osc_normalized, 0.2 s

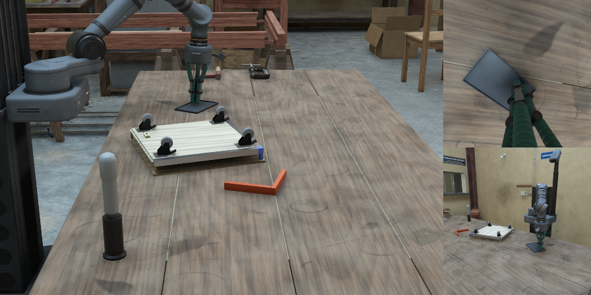R 504 332 21, -8 -3 -100, -83 56 5, 7. Base. Camera 615 -2013 649, -1 94 -33, 100 0 -1

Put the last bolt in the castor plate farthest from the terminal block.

[-0.002, 0.001, 0.005, 0.000, 0.000, 0.000, 0.87, 0.000, 0.000, 0.000]
